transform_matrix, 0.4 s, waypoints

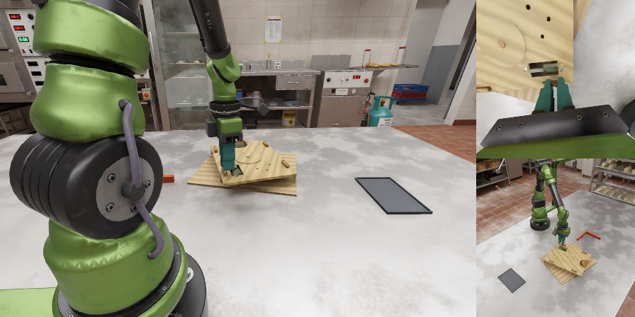R 319 -109 69, -1 0 -100, -96 -29 1, 12. Camera -174 -122 314, 90 -2 -43, -3 -100 -1
matrix: 0.291 -0.957 -0.006 0.319 -0.957 -0.291 0.001 -0.109 -0.002 0.005 -1.000 0.069; gripper: 0.012

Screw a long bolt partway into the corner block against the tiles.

matrix: 0.288 -0.958 -0.006 0.319 -0.958 -0.288 0.000 -0.109 -0.002 0.005 -1.000 0.062
